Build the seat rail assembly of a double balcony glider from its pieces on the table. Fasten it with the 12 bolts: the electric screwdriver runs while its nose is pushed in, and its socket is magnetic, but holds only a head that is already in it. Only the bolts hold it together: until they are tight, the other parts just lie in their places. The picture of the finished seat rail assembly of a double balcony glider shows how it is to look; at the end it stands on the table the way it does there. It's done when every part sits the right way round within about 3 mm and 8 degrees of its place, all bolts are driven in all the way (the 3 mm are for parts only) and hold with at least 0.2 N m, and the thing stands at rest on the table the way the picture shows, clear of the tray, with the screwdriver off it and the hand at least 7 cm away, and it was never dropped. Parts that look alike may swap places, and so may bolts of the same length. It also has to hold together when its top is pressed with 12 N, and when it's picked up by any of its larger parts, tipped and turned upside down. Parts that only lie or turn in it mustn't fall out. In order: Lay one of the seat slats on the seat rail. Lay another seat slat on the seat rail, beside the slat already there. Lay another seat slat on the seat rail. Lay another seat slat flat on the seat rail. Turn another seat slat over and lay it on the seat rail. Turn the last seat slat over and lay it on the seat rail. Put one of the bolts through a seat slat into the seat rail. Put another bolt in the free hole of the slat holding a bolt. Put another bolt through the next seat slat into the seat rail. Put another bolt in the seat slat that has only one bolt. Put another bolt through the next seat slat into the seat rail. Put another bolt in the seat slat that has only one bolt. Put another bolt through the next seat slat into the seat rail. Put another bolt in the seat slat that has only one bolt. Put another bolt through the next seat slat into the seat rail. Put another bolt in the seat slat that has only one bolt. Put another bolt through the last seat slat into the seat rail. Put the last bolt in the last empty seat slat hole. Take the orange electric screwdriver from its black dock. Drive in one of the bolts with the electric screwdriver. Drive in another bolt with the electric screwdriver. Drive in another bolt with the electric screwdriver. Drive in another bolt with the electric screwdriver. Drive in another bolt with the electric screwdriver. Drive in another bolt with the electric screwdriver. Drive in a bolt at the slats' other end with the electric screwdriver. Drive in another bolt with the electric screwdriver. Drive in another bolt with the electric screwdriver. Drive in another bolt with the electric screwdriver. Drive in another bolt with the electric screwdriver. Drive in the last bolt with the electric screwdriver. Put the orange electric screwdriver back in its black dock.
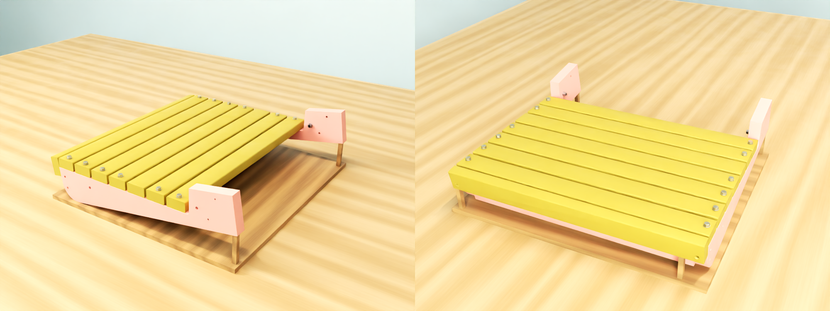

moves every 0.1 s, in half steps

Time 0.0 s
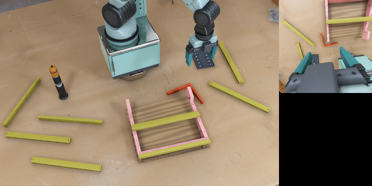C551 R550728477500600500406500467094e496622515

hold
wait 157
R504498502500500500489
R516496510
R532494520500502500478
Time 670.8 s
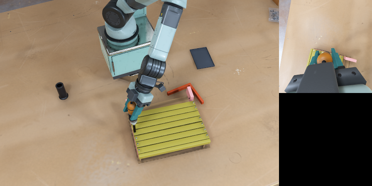C551 R478749426459587472442499582039e525645500

hold
R500506500
R500508500
hold
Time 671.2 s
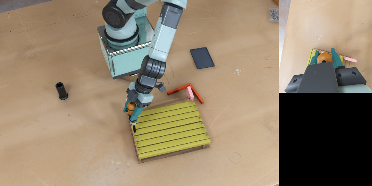C551 R477749426459587472442499582039e525645500

hold
hold
hold
R500508500
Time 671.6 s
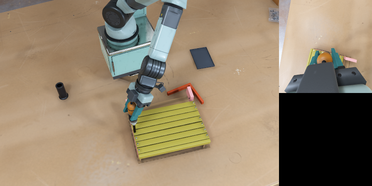C551 R478749426459587472442499582039e525645500

hold
hold
hold
hold
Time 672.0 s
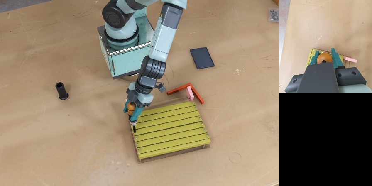C551 R478750426459587472442499582039e525645499

hold
R500508500
hold
hold
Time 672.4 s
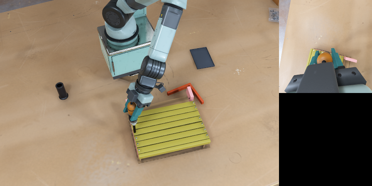C551 R477750426459587472442499582039e525645499

hold
hold
hold
hold
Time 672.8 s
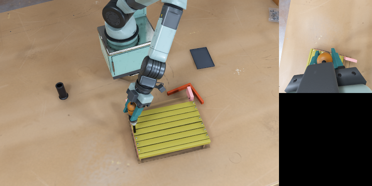C551 R478750426459587472442499582039e525645499

hold
hold
hold
R500506500
